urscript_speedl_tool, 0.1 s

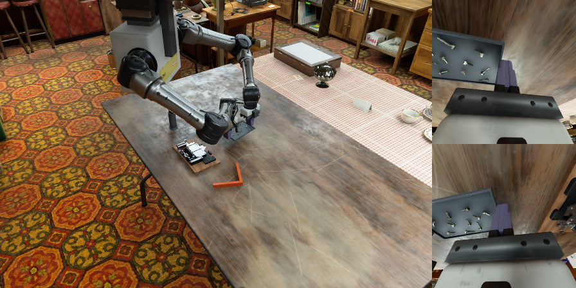R 32 1031 1386, -2 100 -2, -75 -3 -66, 0. L 156 1028 1494, 2 100 2, 75 -3 66, 0. Base. Camera 1083, -1 62 79, 100 2 0

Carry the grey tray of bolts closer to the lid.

speedl(in_tool([0.000, 0.000, 0.000, 0.00, 0.00, 0.00]), a=5) # right
rq_move(255) # right
speedl(in_tool([0.000, 0.000, 0.000, 0.00, 0.00, 0.00]), a=5) # left
rq_move(254) # left
set_base([-0.065, 0.057, 0.19])
